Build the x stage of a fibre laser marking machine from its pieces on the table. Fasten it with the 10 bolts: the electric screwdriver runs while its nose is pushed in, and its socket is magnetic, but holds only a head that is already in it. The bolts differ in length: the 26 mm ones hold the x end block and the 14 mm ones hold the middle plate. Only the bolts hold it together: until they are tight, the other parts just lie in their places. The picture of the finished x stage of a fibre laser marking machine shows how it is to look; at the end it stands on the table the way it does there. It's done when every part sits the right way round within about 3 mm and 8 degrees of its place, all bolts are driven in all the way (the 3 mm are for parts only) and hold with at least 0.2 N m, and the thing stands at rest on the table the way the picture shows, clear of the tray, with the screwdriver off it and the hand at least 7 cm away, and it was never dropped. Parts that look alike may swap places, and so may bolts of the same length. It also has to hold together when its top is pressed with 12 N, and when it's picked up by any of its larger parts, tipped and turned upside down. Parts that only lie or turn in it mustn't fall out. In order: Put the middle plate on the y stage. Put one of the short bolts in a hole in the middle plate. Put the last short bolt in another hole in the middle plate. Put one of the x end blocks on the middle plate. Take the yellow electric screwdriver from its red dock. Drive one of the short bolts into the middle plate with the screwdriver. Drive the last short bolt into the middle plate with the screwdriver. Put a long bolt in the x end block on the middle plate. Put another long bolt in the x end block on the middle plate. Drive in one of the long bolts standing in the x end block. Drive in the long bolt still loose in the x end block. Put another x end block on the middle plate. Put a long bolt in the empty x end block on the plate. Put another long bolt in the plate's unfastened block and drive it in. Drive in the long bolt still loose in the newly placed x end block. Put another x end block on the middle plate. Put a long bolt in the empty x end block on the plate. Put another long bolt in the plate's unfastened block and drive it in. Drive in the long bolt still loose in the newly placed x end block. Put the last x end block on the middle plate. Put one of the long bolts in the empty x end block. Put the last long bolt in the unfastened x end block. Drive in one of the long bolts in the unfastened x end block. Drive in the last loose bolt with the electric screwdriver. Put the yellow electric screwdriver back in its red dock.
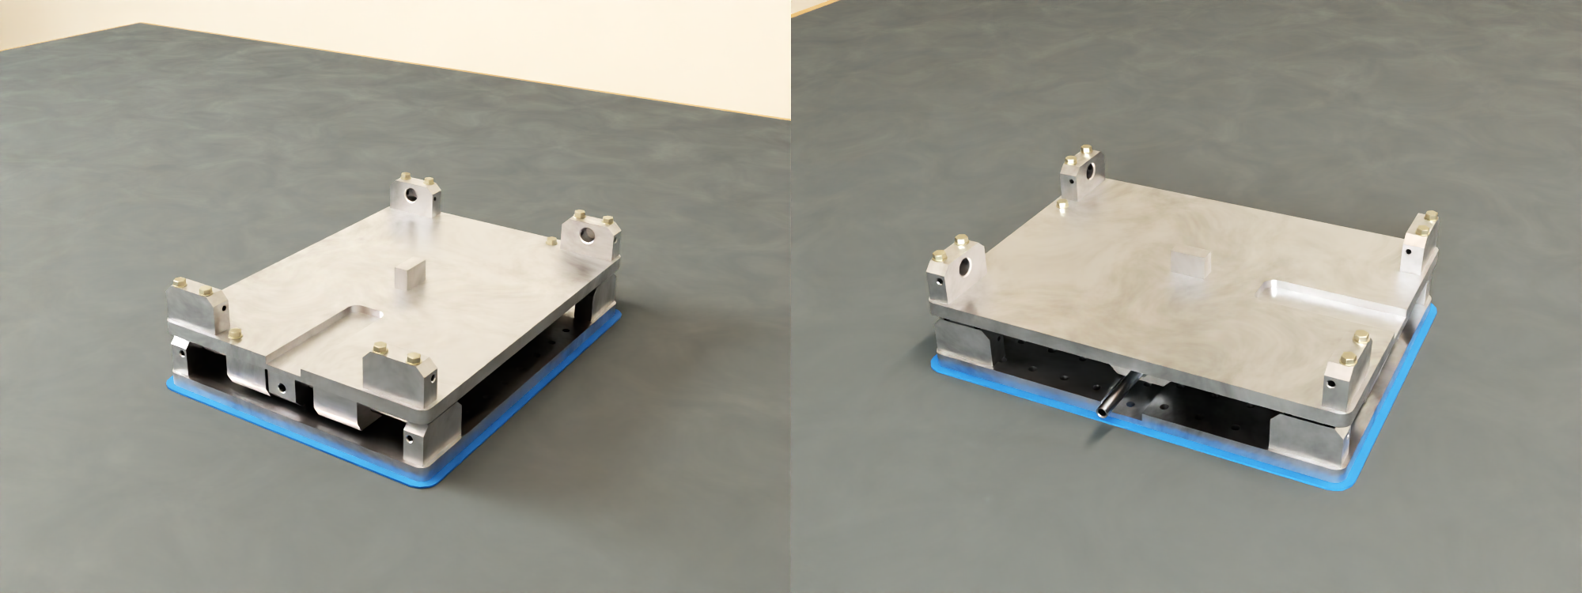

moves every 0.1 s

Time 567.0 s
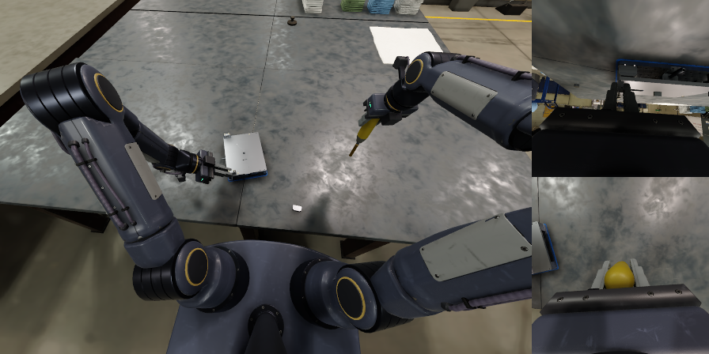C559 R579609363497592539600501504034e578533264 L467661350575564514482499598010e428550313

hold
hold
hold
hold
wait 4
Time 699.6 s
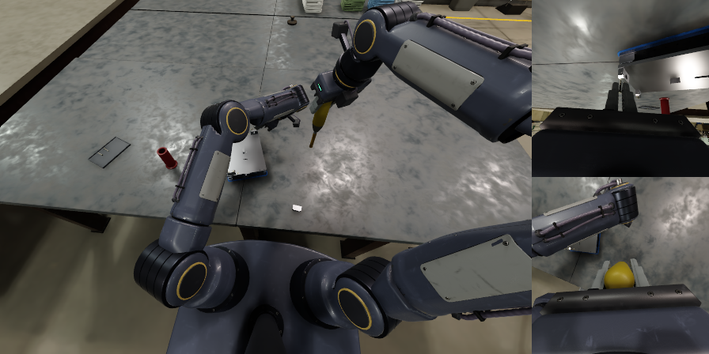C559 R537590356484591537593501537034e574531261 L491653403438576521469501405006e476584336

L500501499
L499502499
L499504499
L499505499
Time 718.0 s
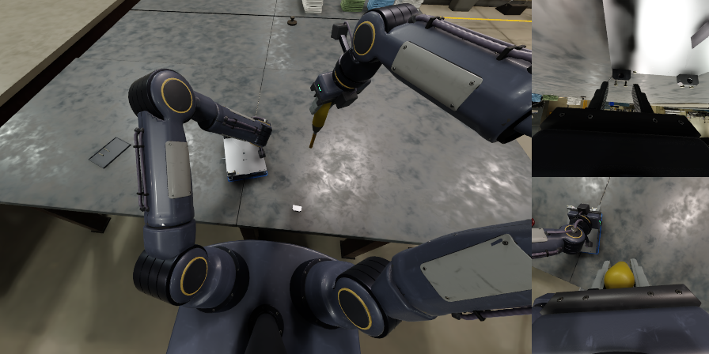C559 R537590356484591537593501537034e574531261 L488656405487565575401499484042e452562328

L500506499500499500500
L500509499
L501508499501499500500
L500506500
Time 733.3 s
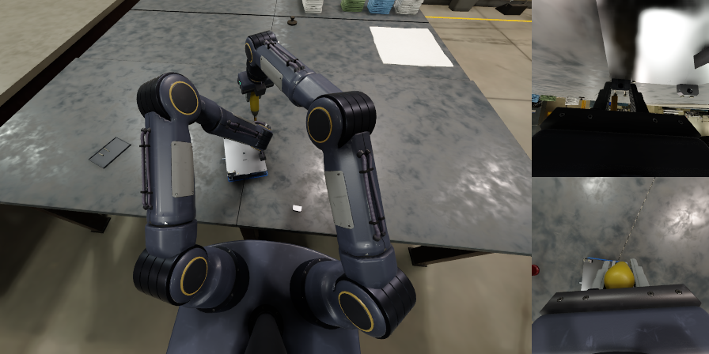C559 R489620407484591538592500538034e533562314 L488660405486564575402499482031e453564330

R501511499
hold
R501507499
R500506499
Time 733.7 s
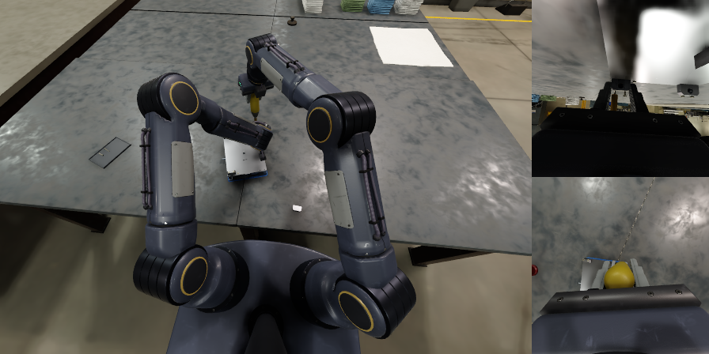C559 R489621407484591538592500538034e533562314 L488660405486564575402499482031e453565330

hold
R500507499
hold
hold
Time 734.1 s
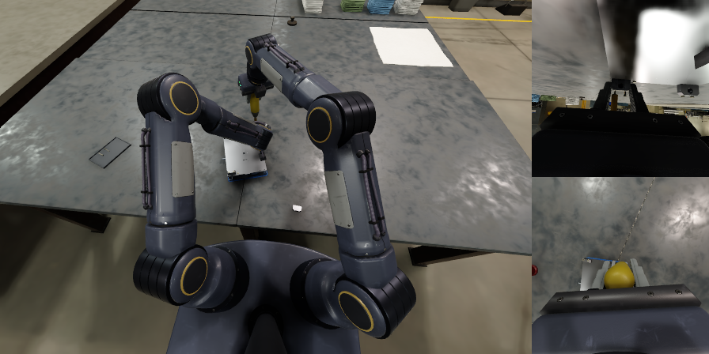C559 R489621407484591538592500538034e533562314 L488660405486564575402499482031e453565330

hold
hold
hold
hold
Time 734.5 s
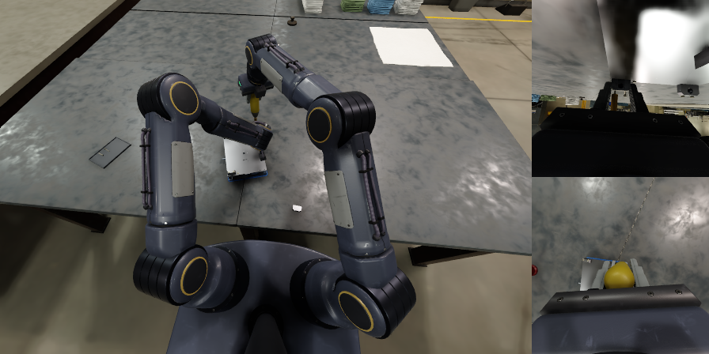C559 R489621407484591538592500538034e533562314 L488660405486564575402499482031e453565330

hold
R500507499
hold
R500507499
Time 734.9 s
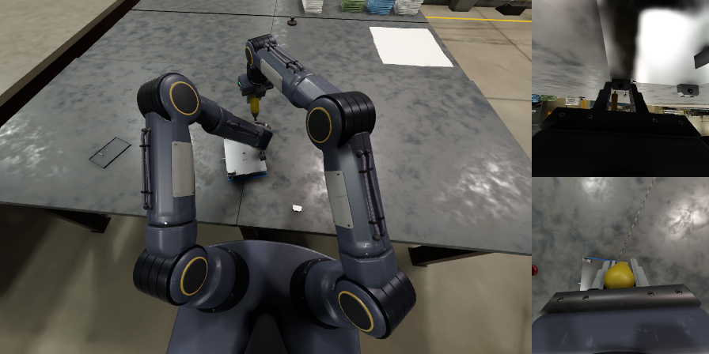C559 R489622407484591538592500538034e533562314 L488660405486564575402499482031e453565330

hold
R500508499
hold
hold
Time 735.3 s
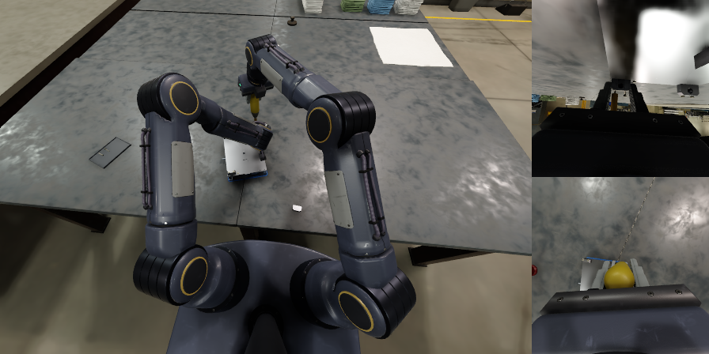C559 R489622407484591538592500538034e533562314 L488660405486564575402499482031e453565330

hold
hold
hold
hold
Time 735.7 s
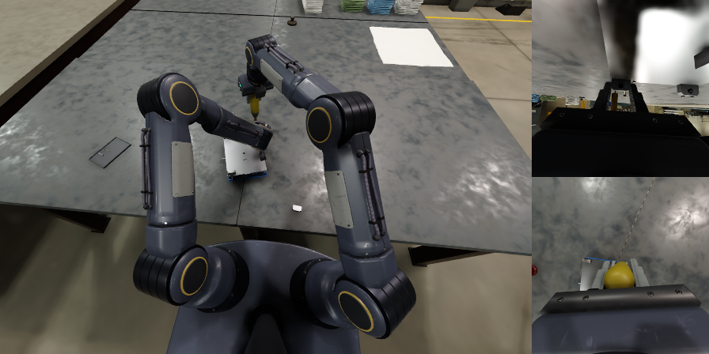C559 R489622407484591538592500538034e533562314 L488660405486564575402499482031e453565330

hold
hold
R500508499
hold
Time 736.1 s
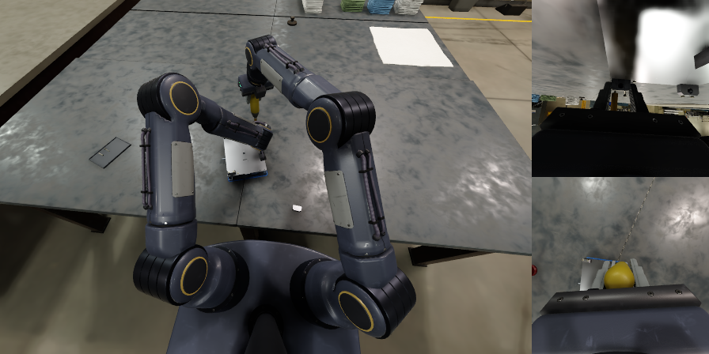C559 R489622407484591538592500538034e533562314 L488660405486564575402499482031e453565330

hold
hold
hold
hold
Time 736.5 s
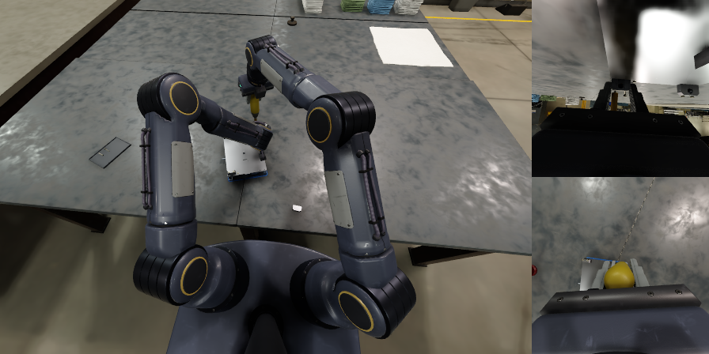C559 R489622407484591538592500538034e533562314 L488660405486564575402499482031e453565330

hold
hold
R500508499
hold
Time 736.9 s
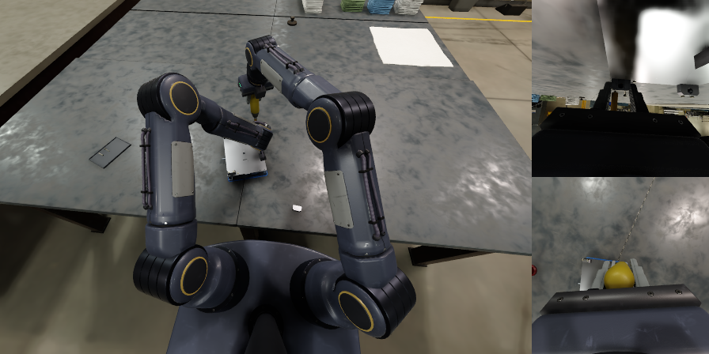C559 R489622407484591538592500538034e533562314 L488660405486564575402499482031e453565330

hold
hold
hold
hold
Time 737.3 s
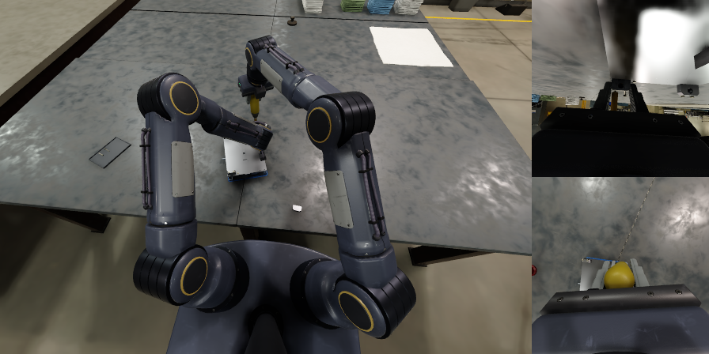C559 R489622407484591538592500538034e533562314 L488660405486564575402499482031e453565330

hold
hold
hold
R500508499
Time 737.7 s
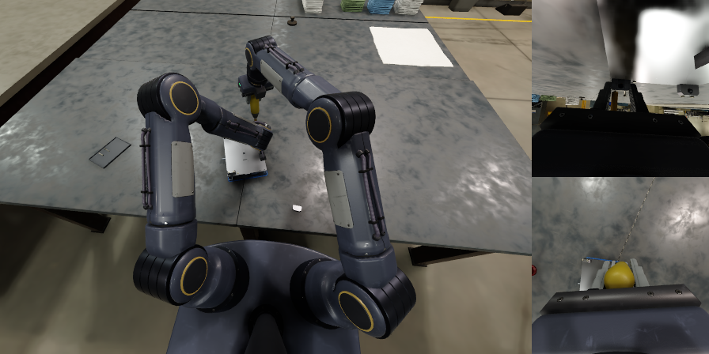C559 R489622407484591538592500538034e533562314 L488660405486564575402499482031e453565330

hold
hold
hold
hold
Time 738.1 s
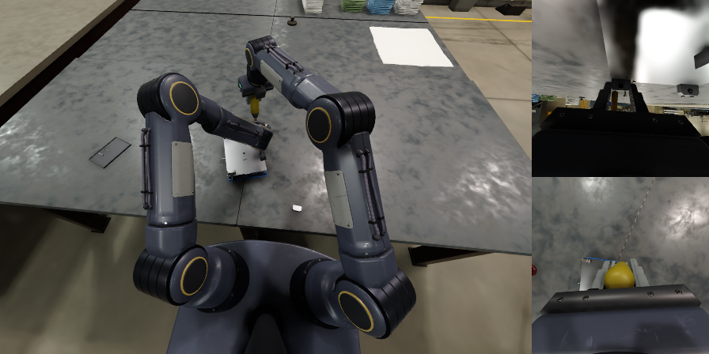C559 R489623407484591538592500538034e533562314 L488660405486564575402499482031e453565330

hold
hold
R500508499
hold
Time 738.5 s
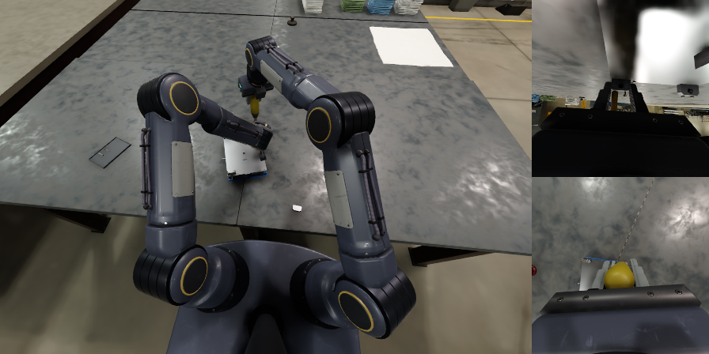C559 R489623407484591538592500538034e533562314 L488660405486564575402499482031e453565330

hold
hold
hold
hold
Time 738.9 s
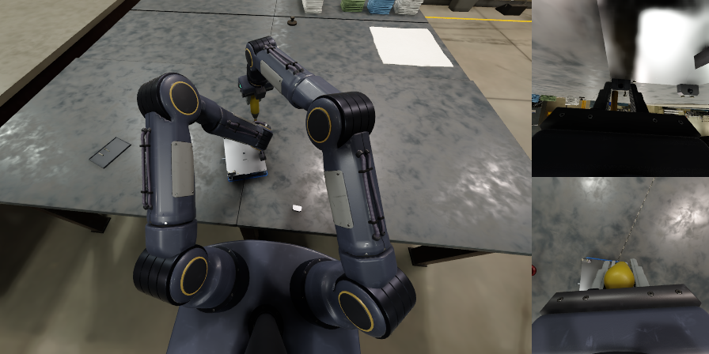C559 R489623407484591538592500538034e533562314 L488660405486564575402499482031e453565330

R500508499
hold
hold
hold
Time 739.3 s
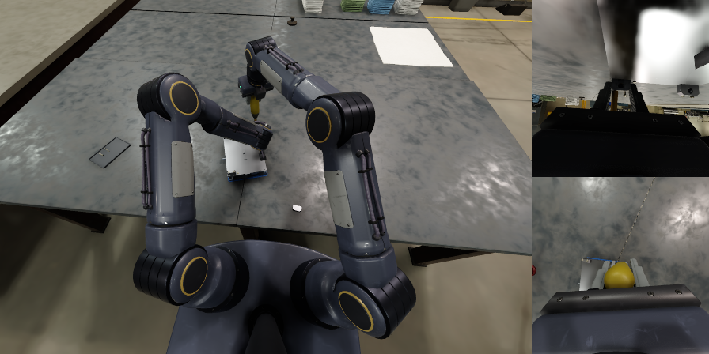C559 R489623407484591538592500538034e533562314 L488660405486564575402499482031e453565330

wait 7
R500508499
hold
hold
hold
hold
R500505499
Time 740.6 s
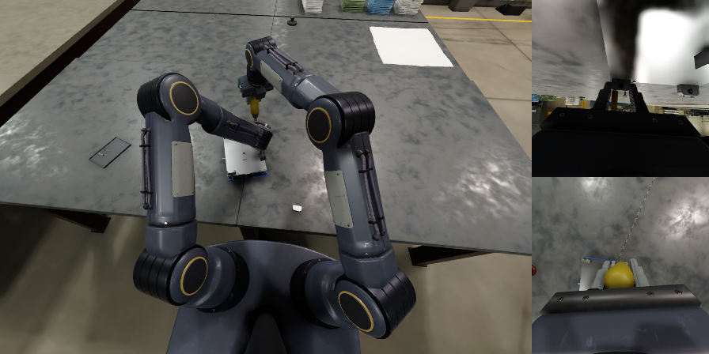C559 R489623407484591538592500538034e533562314 L488660405486564575402500482031e453565330

R500497499
R498488499
R491482497
R485479495
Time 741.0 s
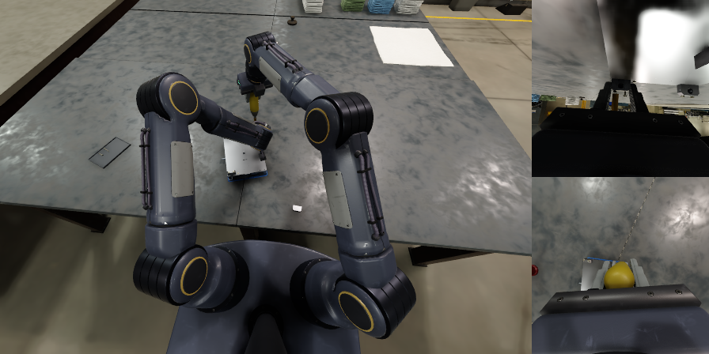C559 R488619407484592537592500538034e532563314 L488660405486564575402500482031e453564330

R489491495
R496502498
R500505499
hold
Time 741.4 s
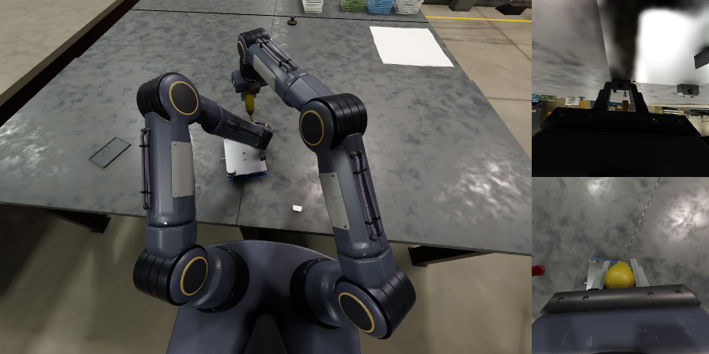C559 R485618406484591537592500538034e530563314 L488660405486564575402500482031e453564330

R501500498
hold
hold
R500498499
hold
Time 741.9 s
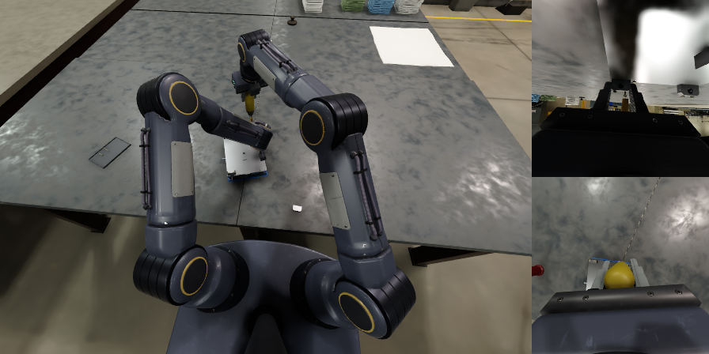C559 R485619406484591537592500538034e530563314 L488660405486564575402500482031e453564330

hold
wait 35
R501499499
R501501499
R501505499
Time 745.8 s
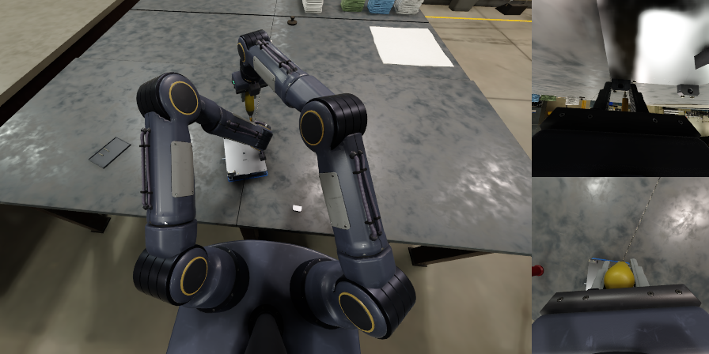C559 R485619406484591537592500538034e530563314 L488660405486564575402500482031e453564330

R501508499
R501510499
R501509499
hold
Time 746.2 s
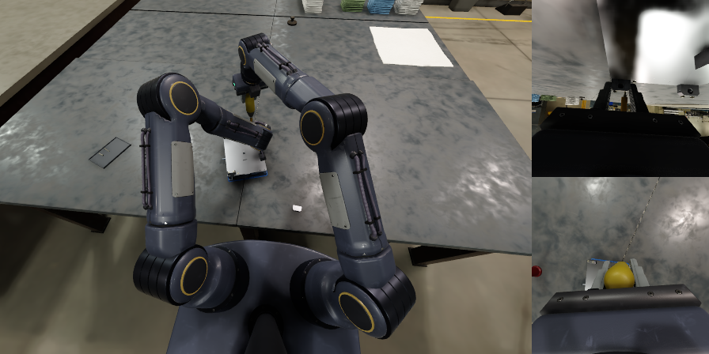C559 R485621407485591538592500538034e530563314 L488660405486564575402500482031e453565330

hold
R498508498
hold
hold
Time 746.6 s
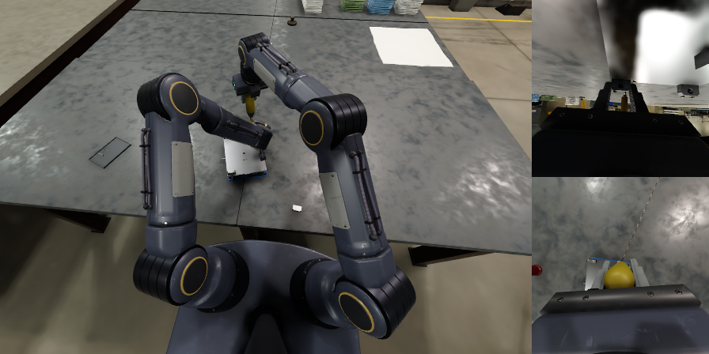C559 R485621406484591537592500538034e530563314 L488660405486564575402500482031e453565330

hold
hold
hold
hold
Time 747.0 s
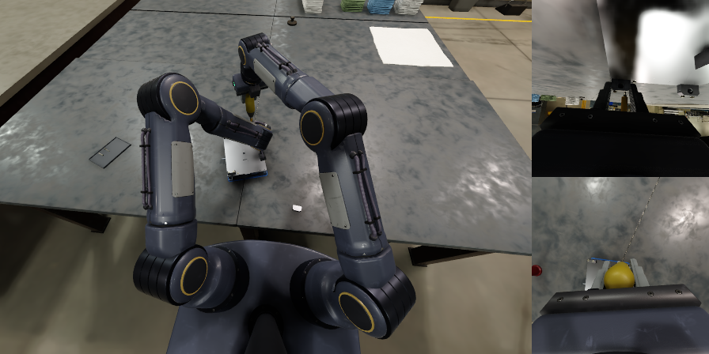C559 R485621406484591538592500538034e530563314 L488660405486564575402500482031e453565330

hold
hold
hold
hold
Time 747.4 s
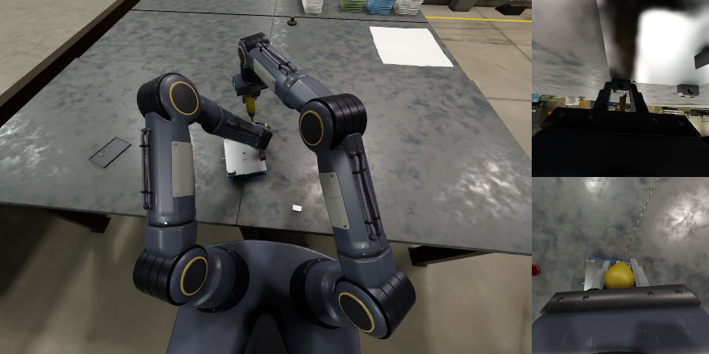C559 R485621406485592537592500538034e530564314 L488660405486564575402500482031e453565330

hold
hold
hold
hold
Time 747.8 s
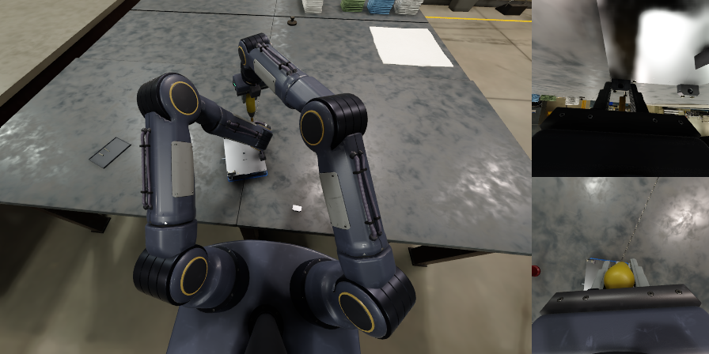C559 R485621406485592537592499538034e530563314 L488660405486564575402500482031e453565330

hold
hold
hold
hold
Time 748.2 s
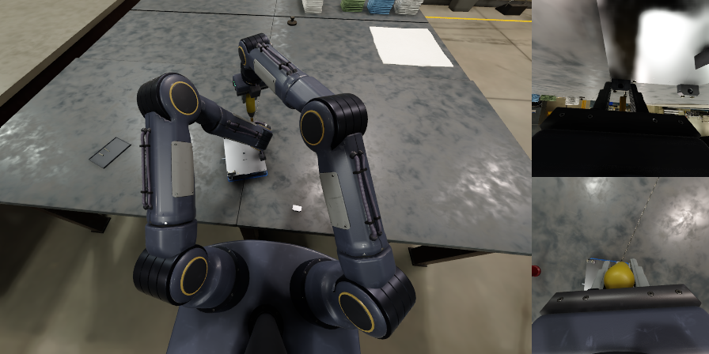C559 R485621406485591538592500538034e530563314 L488660405486564575402500482031e453565330

R499508500
R501508501
R500508499
R497508498
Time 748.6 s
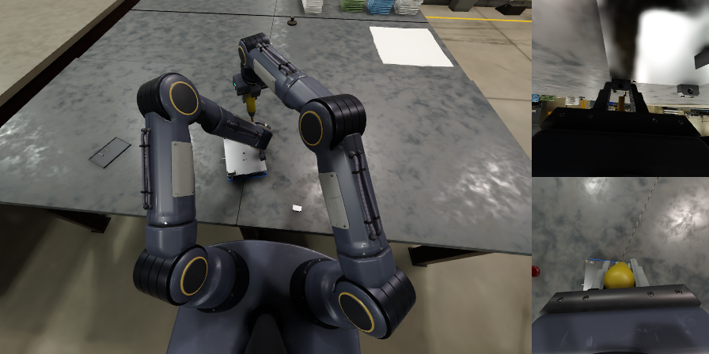C559 R485621407486592538592499538034e530564315 L488660405486564575402500482031e453565330

R496507498
R499507498
R500508496
R499508495
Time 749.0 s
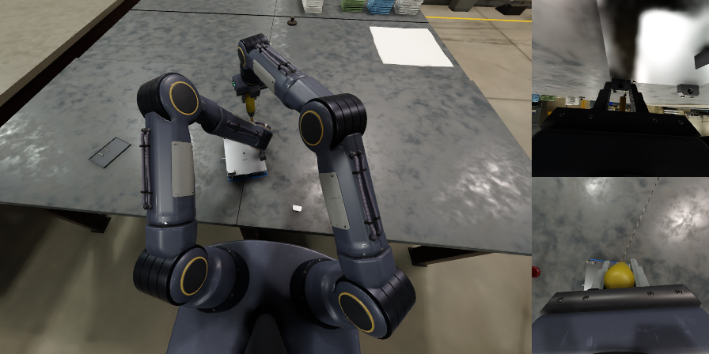C559 R485621407485591539592499538034e530563314 L488660405486564575402500482031e453565330

R499508496
R501508498
R503508498
R502508497
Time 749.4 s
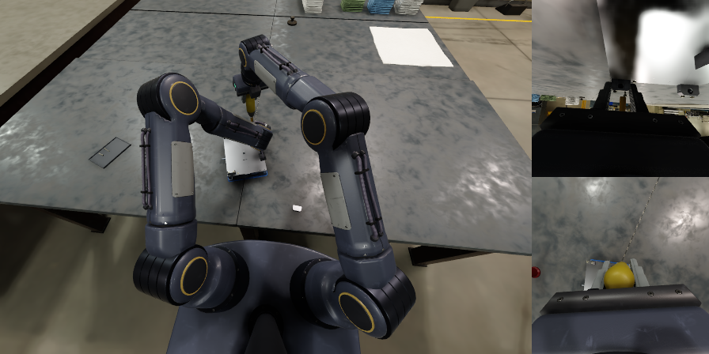C559 R486621407485591539592499538034e530562314 L488660405486564575402500482031e453565330

hold
R499508501
hold
R501508500
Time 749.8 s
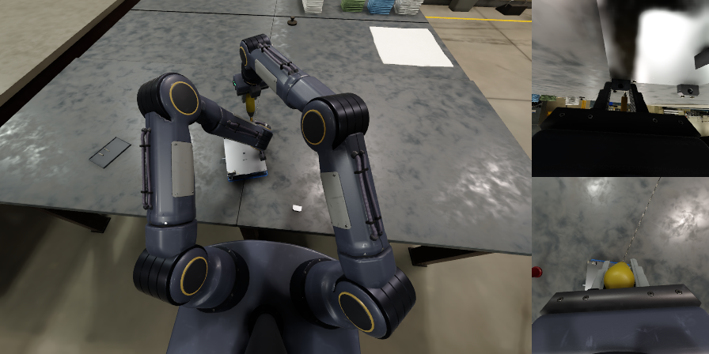C559 R485621407484591539592500538034e531563314 L488660405486564575402500482031e453565330

R498508498
R495509498
R498508499
hold
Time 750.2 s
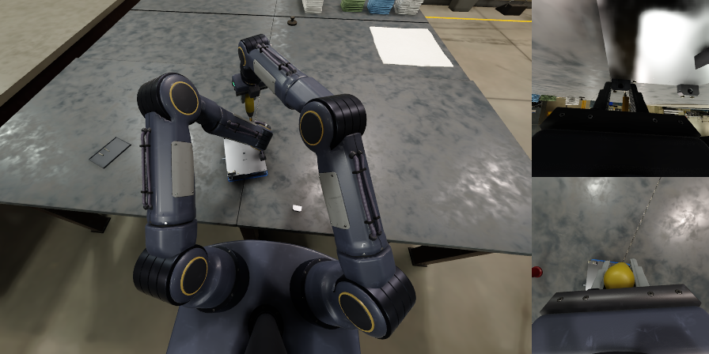C559 R484621407484591539592500538034e530564314 L488660405486564575402500482031e453565330

R501507495
hold
R499508495
R502508498
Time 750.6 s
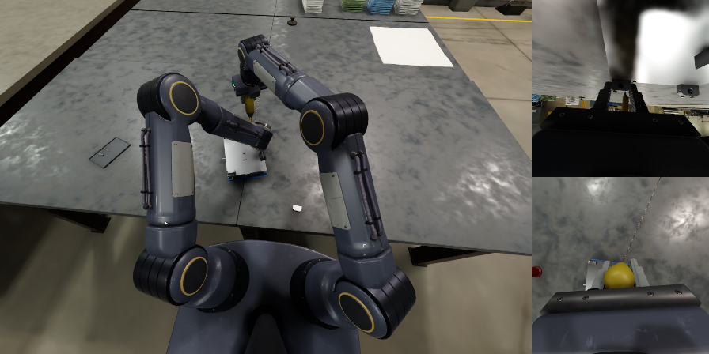C559 R484621407484590539592500538034e530563314 L488660405486564575402500482031e453565330

hold
R501508497
R500508498
hold
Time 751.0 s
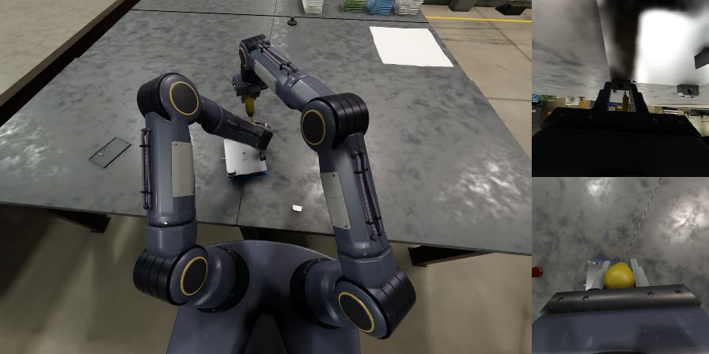C559 R485621407483591539592501538034e531563314 L488660405486564575402500482031e453565330

hold
hold
hold
hold
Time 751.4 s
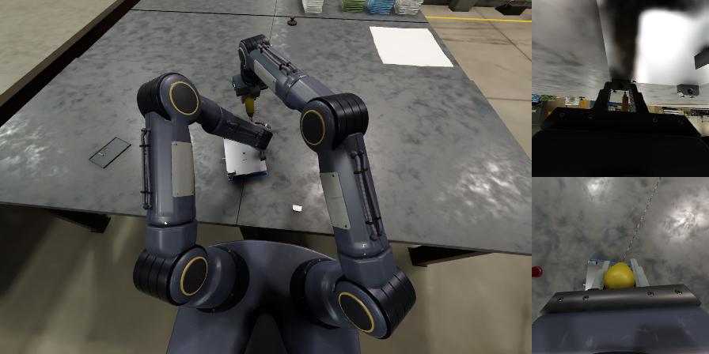C559 R485621407483591539592500538034e530563314 L488660405486564575402500482031e453565330

R502509497
hold
hold
hold
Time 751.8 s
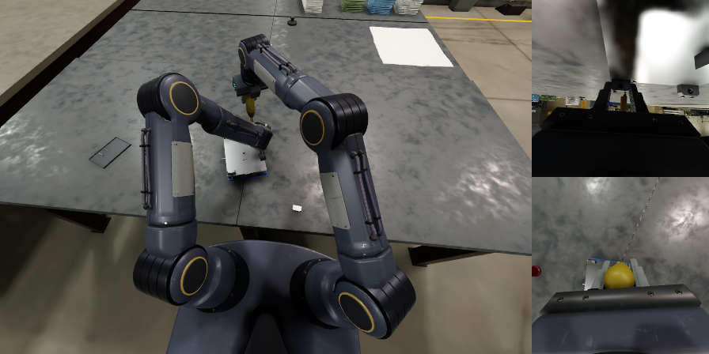C559 R485621406484591538592500538034e530563314 L488660405486564575402500482031e453565330

hold
hold
hold
hold
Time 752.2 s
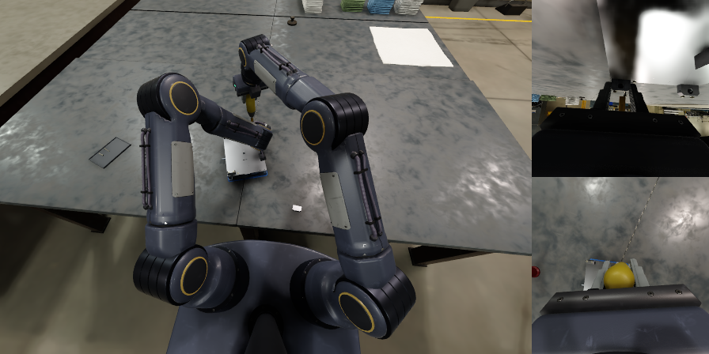C559 R485621406485591538592499538034e530563314 L488660405486564575402500482031e453565330

R499508499
R501506499
R502504498
R500502496
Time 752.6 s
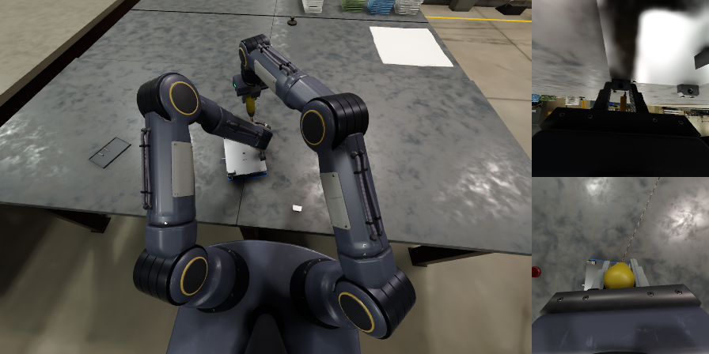C559 R485621406484591538592500538034e530563314 L488660405486564575402500482031e453565330

R500501498
hold
hold
R501503497
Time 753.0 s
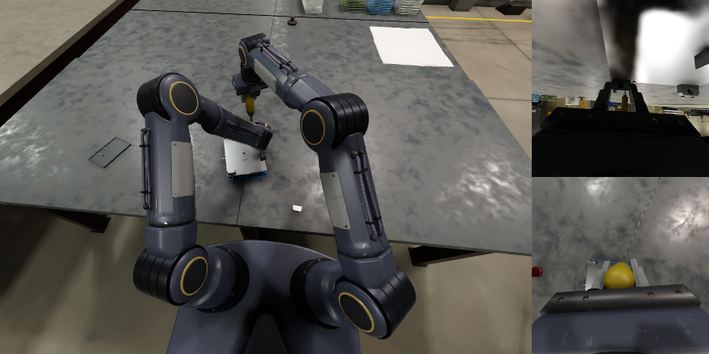C559 R485621406484591538592500538034e530563314 L488660405486564575402500482031e453564330

hold
L500499499500498500500
L500499498500493500500
L499499498500488500500
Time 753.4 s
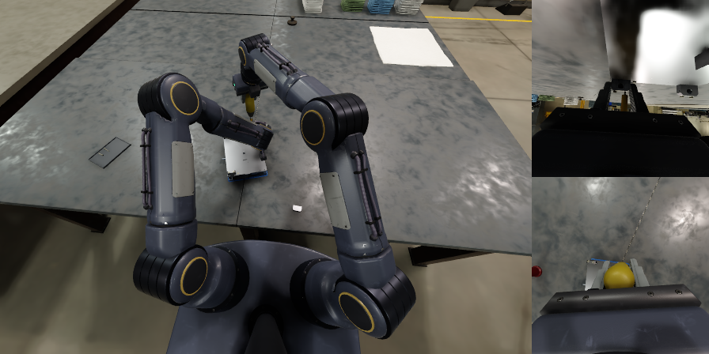C559 R485621406484591538592500538034e530563314 L488660405484564575402500479032e454565330

L499499498500485500500
L499499499500487500500
L499499499500492500500
L500499499500499501500
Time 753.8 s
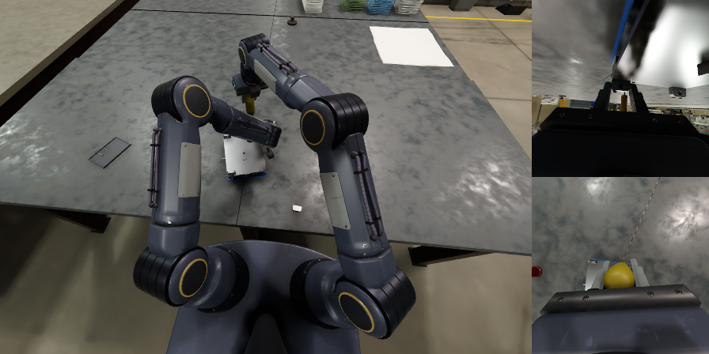C559 R485621406484591538592500538034e530563314 L487660404472565571407500464032e459566331

L500499500500506501500e492501501
L500499501500512500500
L500500501500514500500
L500500500500514501500
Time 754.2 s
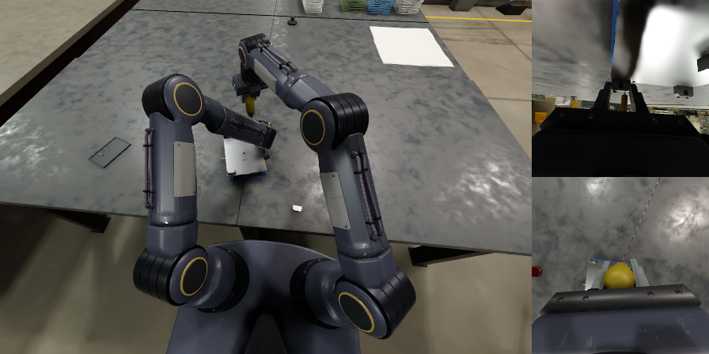C559 R485621406484591538592500538034e530563314 L488660405482565574403500476032e454565331

L500500500500514501500
L500500500500514500500
L501500499500515500500
L501500499500513501500
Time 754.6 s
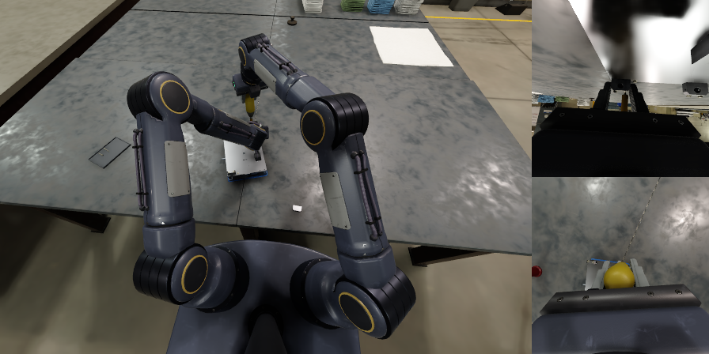C559 R485621406484591538592500538034e530563314 L488660405497564576400500496032e448564329

hold
L500499499500501500500
L499499498500494500500
L499499498500489500500
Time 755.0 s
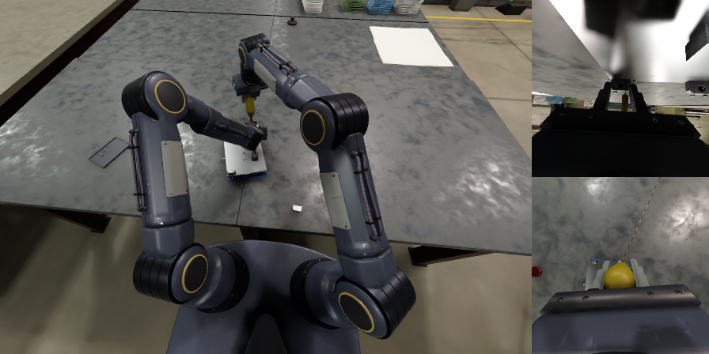C559 R485621406484591538592500538034e530563314 L488660405498564577400499498032e448564329

L499499498500486500500
L499499498500488500500
L500499497500493500500
hold
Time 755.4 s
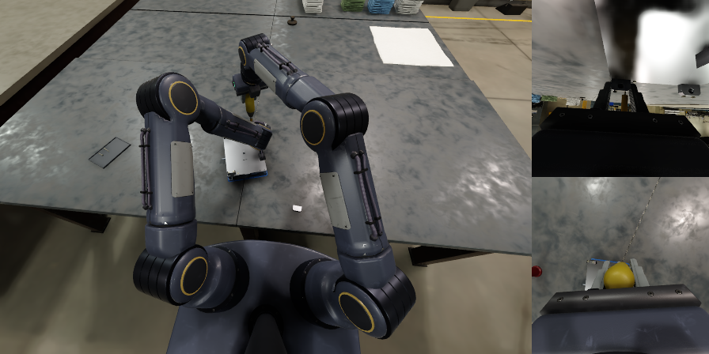C559 R485621406484591538592500538034e530563314 L488660405486564575402499483031e453564330

hold
hold
hold
R501503498
